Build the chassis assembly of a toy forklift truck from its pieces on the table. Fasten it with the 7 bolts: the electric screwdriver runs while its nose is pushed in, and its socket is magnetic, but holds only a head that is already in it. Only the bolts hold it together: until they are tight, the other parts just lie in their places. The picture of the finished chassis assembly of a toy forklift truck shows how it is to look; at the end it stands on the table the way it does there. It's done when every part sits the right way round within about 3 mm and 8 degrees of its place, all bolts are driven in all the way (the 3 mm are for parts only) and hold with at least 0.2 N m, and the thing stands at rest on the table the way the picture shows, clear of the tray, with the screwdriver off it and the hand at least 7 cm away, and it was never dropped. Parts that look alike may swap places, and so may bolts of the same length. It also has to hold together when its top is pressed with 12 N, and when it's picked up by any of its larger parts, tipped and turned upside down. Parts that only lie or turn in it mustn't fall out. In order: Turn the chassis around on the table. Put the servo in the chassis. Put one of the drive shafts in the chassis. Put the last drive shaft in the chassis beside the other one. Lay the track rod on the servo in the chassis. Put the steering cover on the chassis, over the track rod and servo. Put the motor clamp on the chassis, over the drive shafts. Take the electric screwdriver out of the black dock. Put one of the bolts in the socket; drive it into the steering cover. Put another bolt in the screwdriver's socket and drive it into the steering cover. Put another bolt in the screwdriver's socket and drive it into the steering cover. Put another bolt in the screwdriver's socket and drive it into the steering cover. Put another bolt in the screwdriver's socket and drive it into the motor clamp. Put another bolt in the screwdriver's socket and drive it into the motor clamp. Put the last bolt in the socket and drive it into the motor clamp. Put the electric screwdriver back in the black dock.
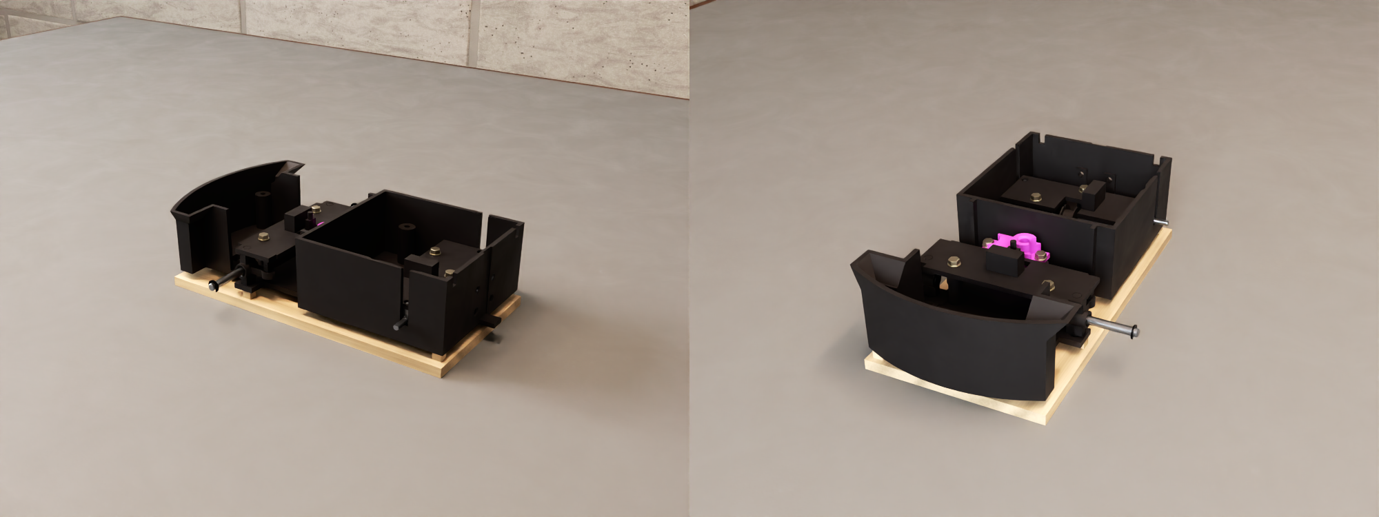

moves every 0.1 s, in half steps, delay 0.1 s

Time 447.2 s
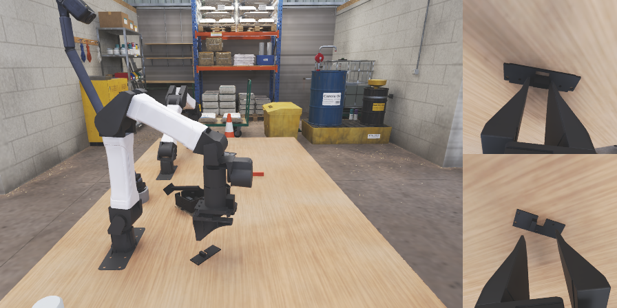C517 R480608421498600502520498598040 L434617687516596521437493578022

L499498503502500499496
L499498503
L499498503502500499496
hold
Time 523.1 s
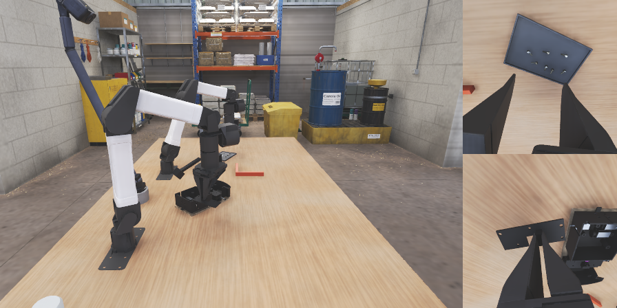C517 R475599463495599512418489556006 L484598645510599505527493596062

R448500639511542515500
R441510632511536515500
R438522611506528515500
R439532582502522514500
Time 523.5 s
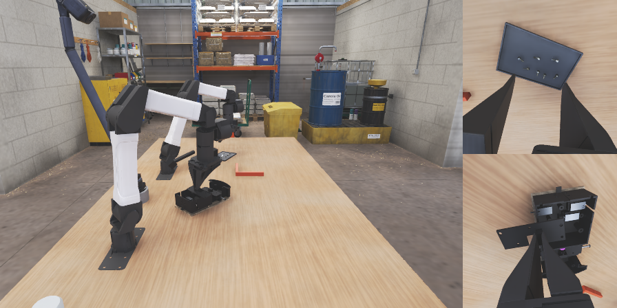C517 R468598478491598515426484565006 L483598647509599504530493595062

R450532556499516513500
R467528534
hold
hold
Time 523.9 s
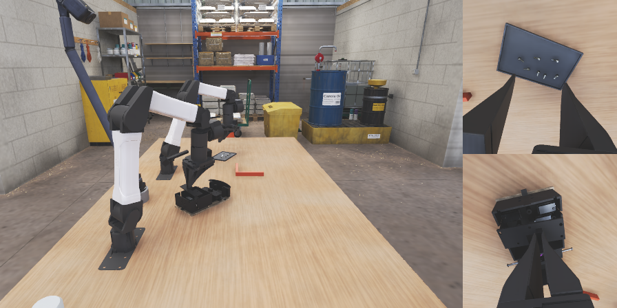C517 R460601487488598516431480570006 L483598647509600504531493595062

hold
hold
hold
hold
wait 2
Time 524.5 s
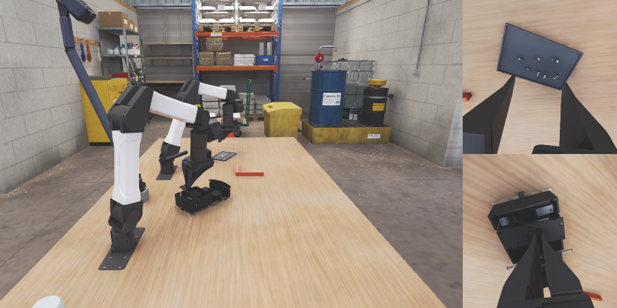C517 R460602487488598516433480571006 L483598647509600504531493595062

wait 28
R493512509503502503500
R500506515507502497500
R501504517511502491500
R499508518
R497514514511502491500
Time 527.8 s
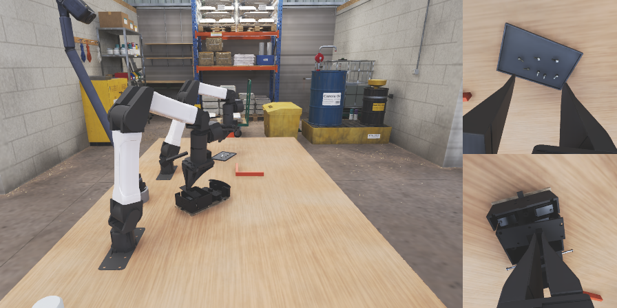C517 R460603488488598517433480571006 L483598647509600504531493595062

R501514508
R507514501508504494500
R510514502507500497500
R512510502506498498500
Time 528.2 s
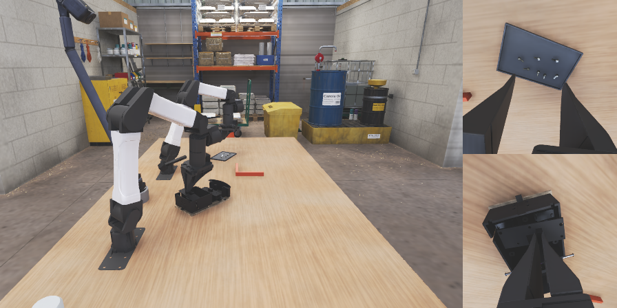C517 R460606487489598518433480571006 L483598647509600504531493595062

hold
hold
hold
hold
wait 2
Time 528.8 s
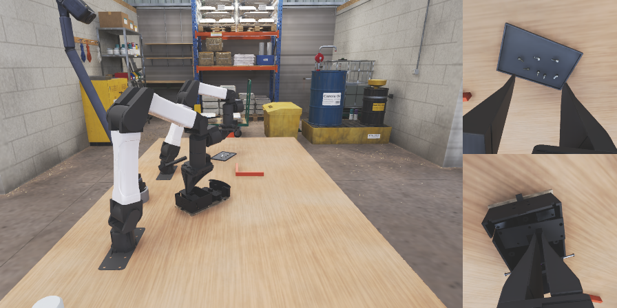C517 R461606487490598518432480571006 L483598647509599504531493595062

hold
R505504502
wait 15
L495506504
hold
hold
R506506499502500499500
R508512494495500498500
R509514492492500497500
R511514489490500498500
R510516487488500498500
R508518488
R508520488489500500500
R510522487487498499500
R510524487
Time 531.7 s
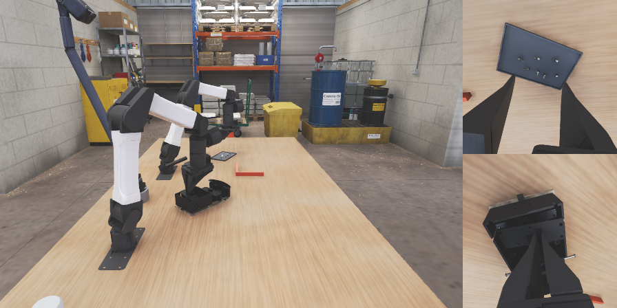C517 R461607487490598517432481571006 L483598647509599504531493595062

R510524487
hold
R511520485
R510520483486498497500
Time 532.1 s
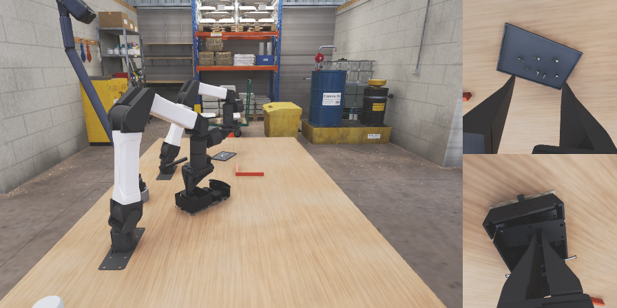C517 R461607487490598516432482571007 L483598647509599504531493595062

R512520482
R511518480
L495506504
hold
hold
hold
hold
hold
hold
hold
hold
hold
hold
hold
hold
hold
hold
hold
R512518482486498497500
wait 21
R511518485
R507516491491500499500
hold
R509516481486498497500
R512518473482498494500
R513518470480498493500
R515518468479498492500
R516520467477496492500
R516520467477496492500
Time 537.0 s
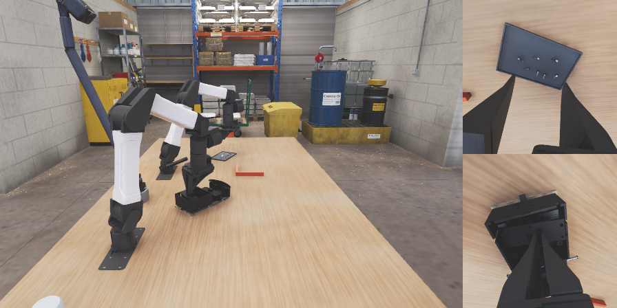C517 R461608486491599514432484572007 L483598647509599504531493595062

hold
R512514473482498493500
R510512476485498495500
R506512484488498498500
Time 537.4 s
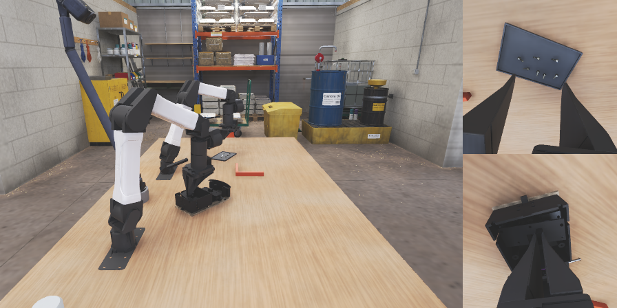C517 R461608486490599513432484572007 L483598647509599504531493595062

R502514495494500502500
R501514502497500503500
hold
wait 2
R503510501498500501500
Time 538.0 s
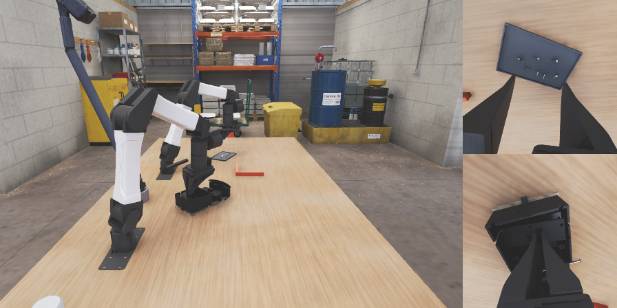C517 R461609486489599513432484572007 L483598647509599504531493595062

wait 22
R506508499498500496500
R513506499496504486500
R514504498495504478500
R515504500494504475500
R515504500494504470500
R513500501495504467500
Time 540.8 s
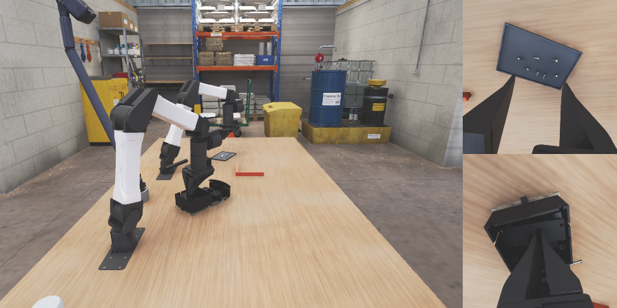C517 R461610487492599511432486572007 L483598647509599504531493595062

R512498503495504467500
R510496504496502469500
R509496505497502473500
R506496504500502478500
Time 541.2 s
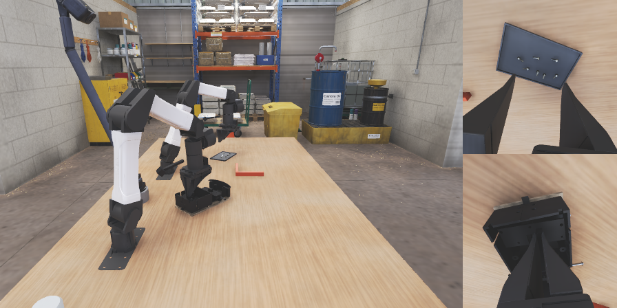C517 R461610487502600508430496572007 L483598647509599504531493595062

R505496502
hold
hold
R506494504504502490500
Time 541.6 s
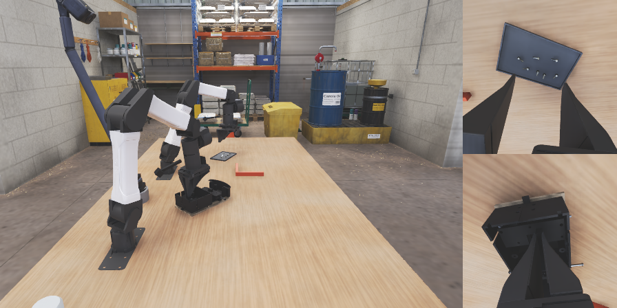C517 R461611487507600506430501572007 L483598647509599504531493595062

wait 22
R505494502503502492500
R502502499498500496500
R501512497494500502500
R499520498493500503500
R500524500493500505500
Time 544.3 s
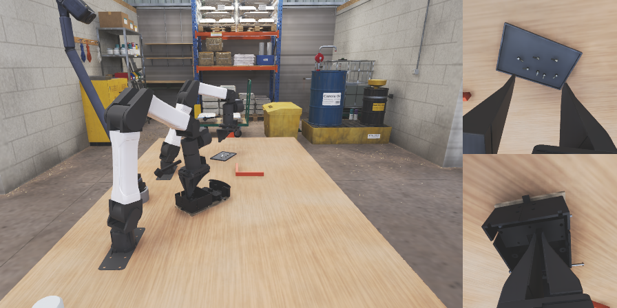C517 R461611487508600505430502572007 L483598647509599504531493595062

R502524510500500504500
R508518523507500501500
R511518530511500500500
R512518534513500499500
R515520539514500498500
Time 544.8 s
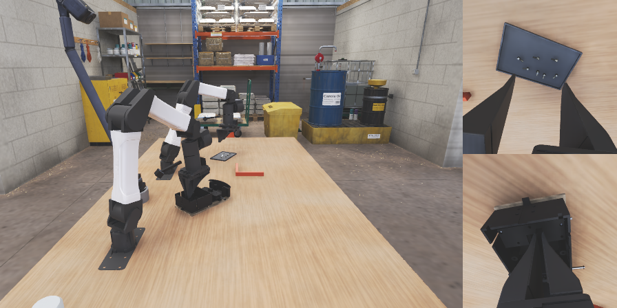C517 R460612487506600505430501572006 L483598647509599504531493595062

R518520542516500496500
hold
R518520542
hold
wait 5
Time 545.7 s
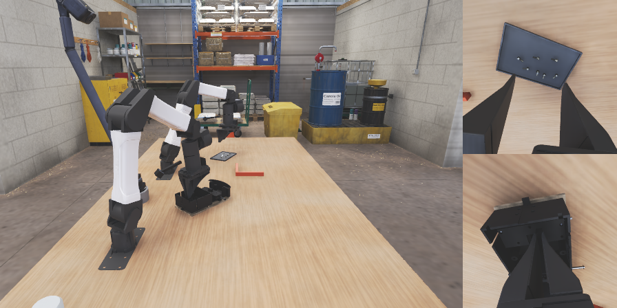C517 R460612487506600505430501572006 L483598647509599504531493595062

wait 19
R516518539514500496500
R509516522506502499500
R503516507498506501500
R509518516502508499500
R514520529508508494500
R519520535510506493500
R523522540514504492500
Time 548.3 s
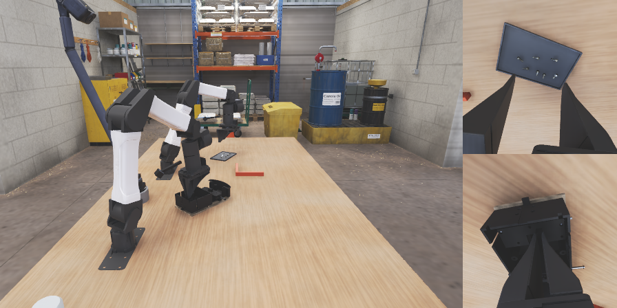C517 R461612487506600505431501572006 L483598647509599505531493595062

R528520545516504491500
R529520548518504490500
hold
hold
R523522538512506493500
R516522528507508495500
R506522515502508499500
R498522501495508504500
R497522499
R496522500495508504500
R496522500
R496522500495508504500
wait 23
R497518499495504504500
R505518507497504499500
R519518520503502492500
R530518531508502488500
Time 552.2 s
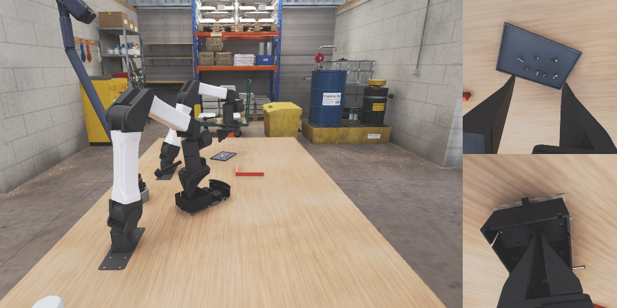C517 R461612487507600504431501573006 L483598647509599505531493595062

R535518535511502485500
R541518541513500484500
R544518548516500480500
R548516551
R548516551517500480500
R543518545515502483500
R535520535510502487500
R521520524503504492500
R507520510497504499500
R499520503493504505500
R498520501
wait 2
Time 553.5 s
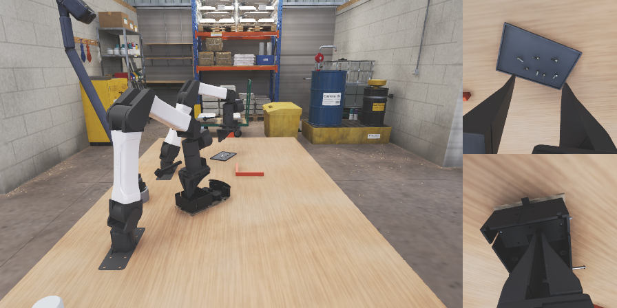C517 R460612487506600504431502573006 L483598647509599505531493595062

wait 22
R499510503498502501500
R500486504502500499500
R498472501506498498500
R494474492504498500500
R492478486
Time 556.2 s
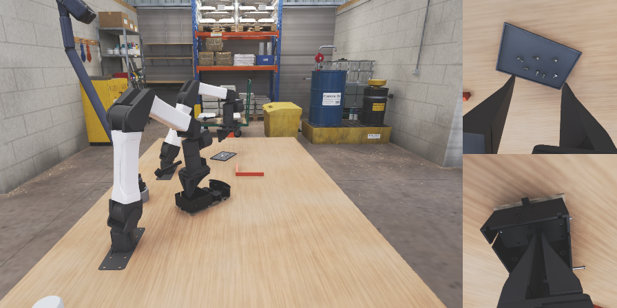C517 R460612487506600504431501573007 L483598647509599505531493595062

hold
R490484487503498503500
hold
hold
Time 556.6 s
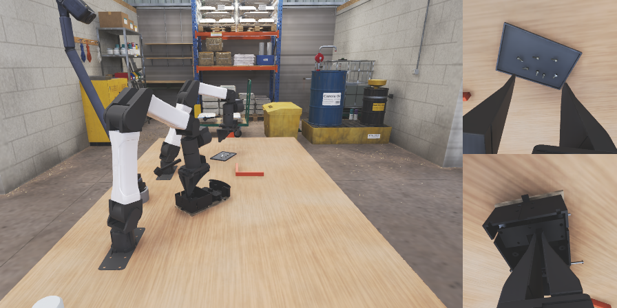C517 R461610487507600506431501573007 L483598647509599505531493595062

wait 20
R491498489499498503500
R493506494497500503500
R497512497494500502500
R497516497493500503500
R497520497492500506500
R498524496
R503524501
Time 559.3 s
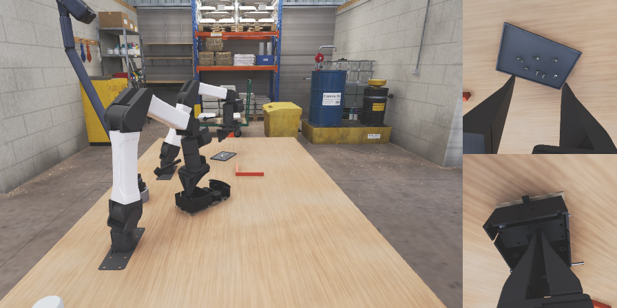C517 R460611487506600504431501573007 L484598647509599505531493595062

R512520512501500497500
R519518520504500494500
R524520525506500493500
R525520528507500491500
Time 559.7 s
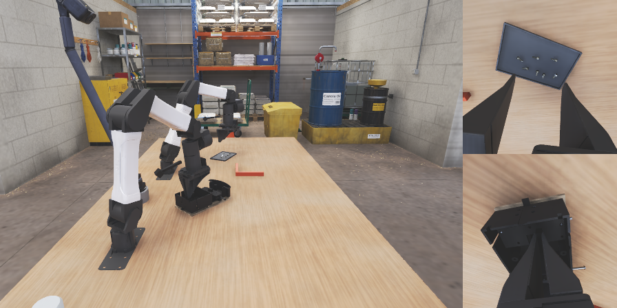C517 R461612487506600503431502573006 L484598647509599505531493595062

R529520531509500490500
R532520534510500487500
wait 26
R528518530508500492500
R517514519503498501500
R507510510496498510500
R502512506493498514500
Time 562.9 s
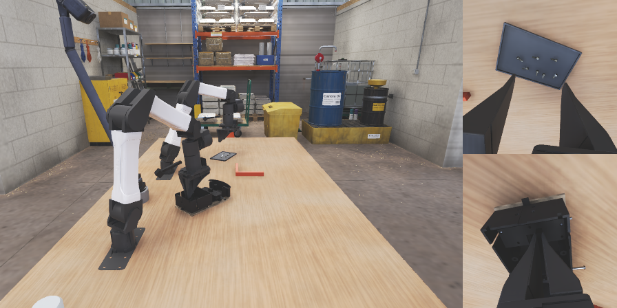C517 R461612487506600504431502573007 L484598647509599505531493595062

R501512502491500515500
hold
hold
R501512502497500508500
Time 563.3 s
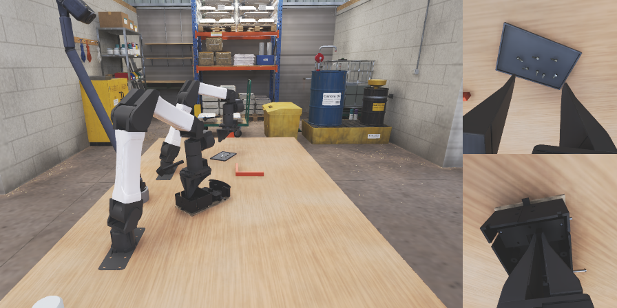C517 R461612487502600500431501572007 L484598647509599505531493595062

hold
hold
hold
hold
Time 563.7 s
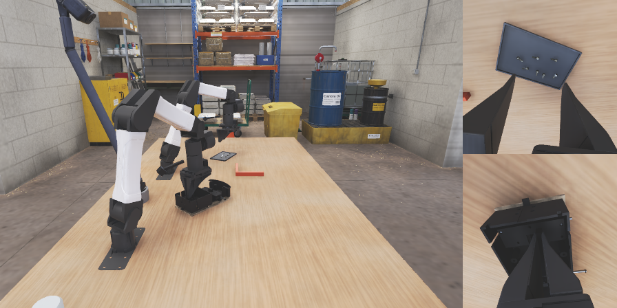C517 R461612487501600499431501573007 L484598647509599505531493595062

R501512502
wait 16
R501510502498500505512
R501506502499500503500
R502498504502500499500
R502494504
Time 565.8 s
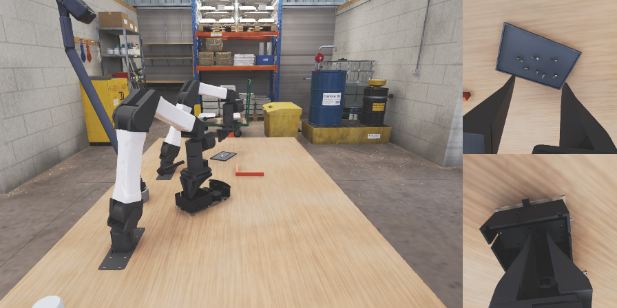C517 R461612487500600499431501573019 L484598647509599505531493595062

hold
hold
R502494504
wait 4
R502492504
R498480501
R497466497501500497500
R493454494
R494442496501500497500
R500434504505500496500
R504434509507500495500
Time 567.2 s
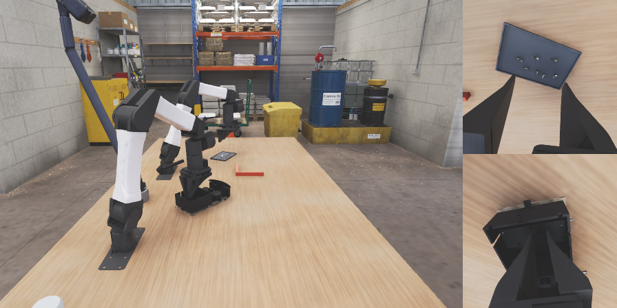C517 R460610486500600498431502572019 L484598647509599505531493595062

R504446509507500495500
hold
hold
hold
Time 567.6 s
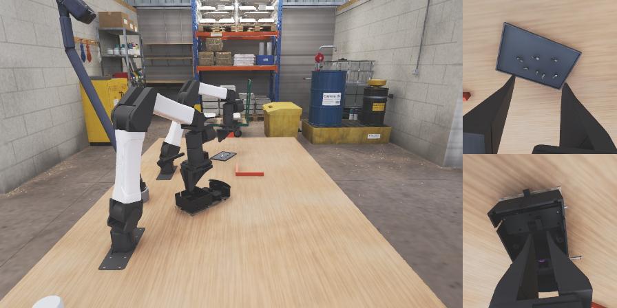C517 R461605488502600500431501572019 L484598647509599505531493595062

R497476499
hold
hold
hold
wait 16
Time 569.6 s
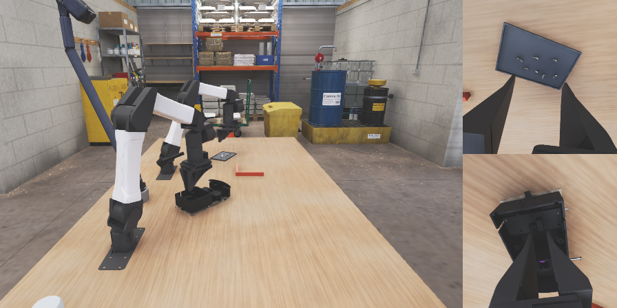C517 R461604487501600499431501572019 L484598647509599505531493595062

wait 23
R501478493
R505480470502504499500
R511478443501512502500
R518476414501522502500
R523474390502532504500
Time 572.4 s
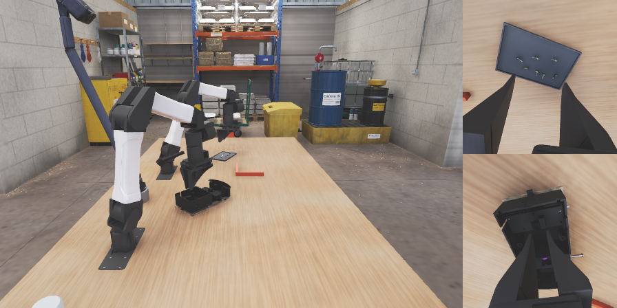C517 R462603485502600500433501574019 L484598647509599505531493595062

R528470382503540503500
R530468381506544499500
R530468381508548499500
R527472380508550499500
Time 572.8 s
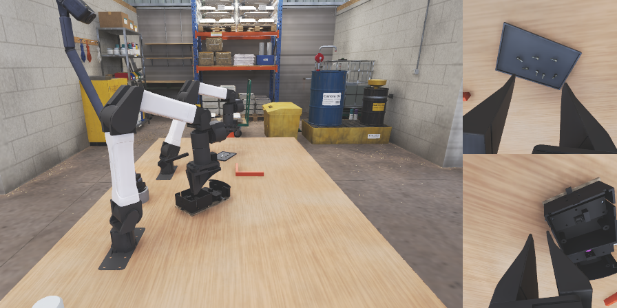C517 R471599466505600502455500589019 L484598647509599505531493595062

R525472381508550499500
R522474382507550497510
R516476385507550497500
R511476389507550495530
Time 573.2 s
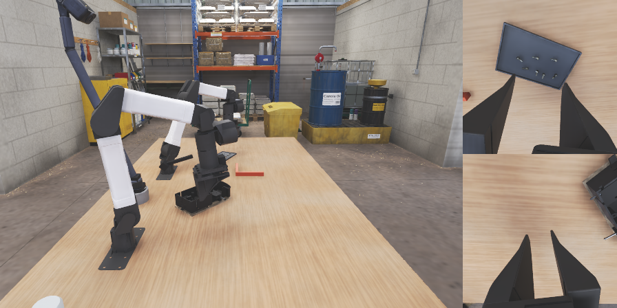C517 R478595448510599503484499599029 L484598647509599505531493595062

R511470398506546493500
R509466409505540491512
R505466420505536491500
R508464421505536487500
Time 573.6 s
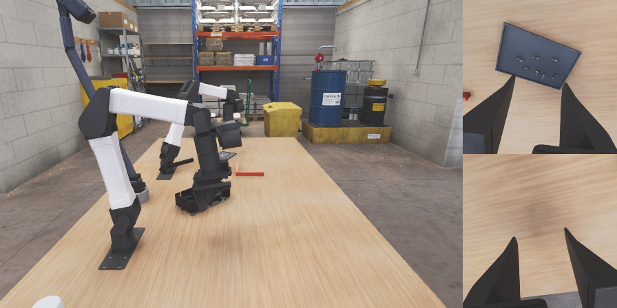C517 R480593432514599500510499599062 L484598647509599505531493595062

R514460409503540481500
R516460393501546476500
R513460382498548475500
R508462375496550476500
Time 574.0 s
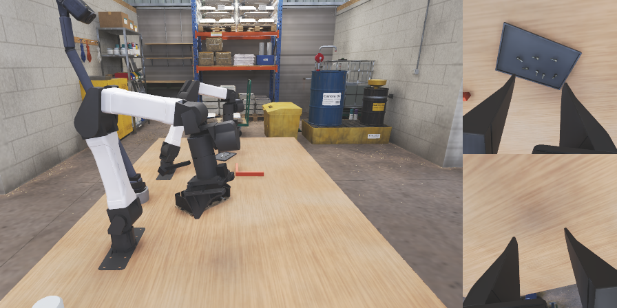C517 R481590419518598496531498595062 L484598647509599505531493595062

R503472368495550478500
R496480367496550480500
R487484367495548483500
R478486366494548485500
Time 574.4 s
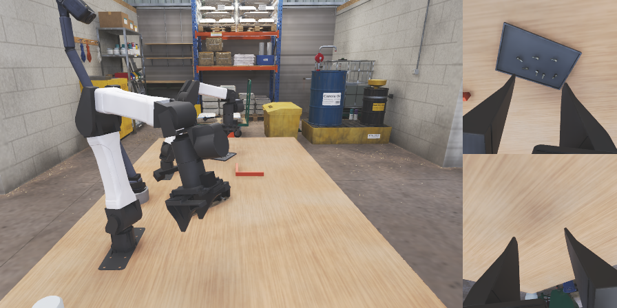C517 R477588397521597487561498579062 L484598647509599505531493595062

R471484365494546485500
R465482365492544486500
R455482367490542487500
R448484372490542487500
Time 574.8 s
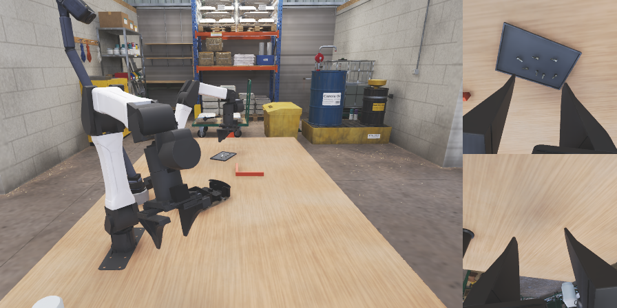C517 R470586381520596479578497562062 L484598647509599505531493595062

R441488375488540488500
R434492376489540489500
R430494376487538490500
R427496374488536492500
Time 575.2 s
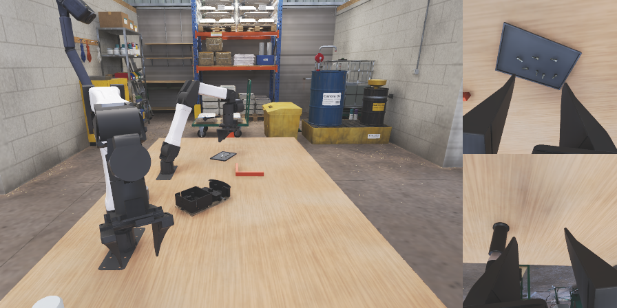C517 R458585364516594471591497541062 L484598647509599505531493595062

R427496379488532492500
R432498386489530494500
R446500403491522493500
R464500424491514495500
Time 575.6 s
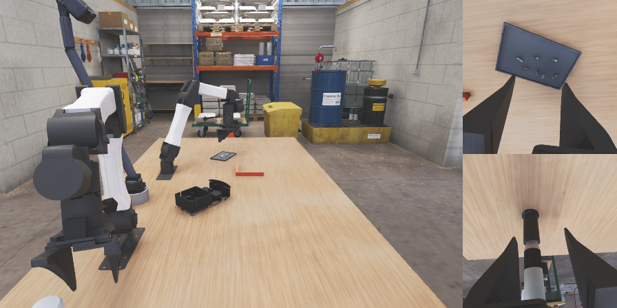C517 R444586348510593465598497520062 L484598647509599505531493595062

R482498447
hold
R502496475494498496500
hold
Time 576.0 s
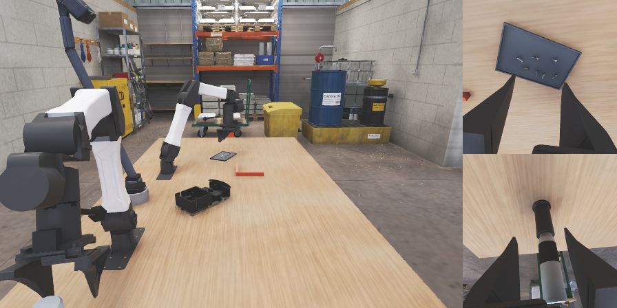C517 R441586344508593464599497516062 L484598647509599505531493595062

hold
R504496479496498495500
hold
hold
hold
R505498481
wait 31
R506500482498498496500
R507502486504500498500
